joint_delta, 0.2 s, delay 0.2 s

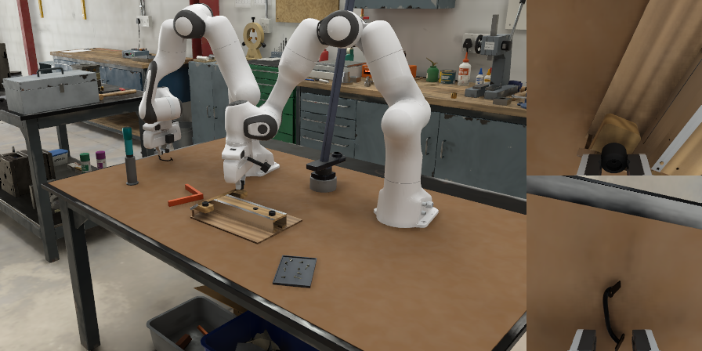R joints -34 20 -28 151 40 14 -21, 197 -744 42, 0 0 -100, -98 -19 0, 30. L joints 75 24 -13 129 12 28 -10, 324 -107 78, -1 0 -100, 88 47 0, 21. Camera 1456 1135 686, -67 -67 -33, -70 71 -1

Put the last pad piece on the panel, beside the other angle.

L500513502499500485502493
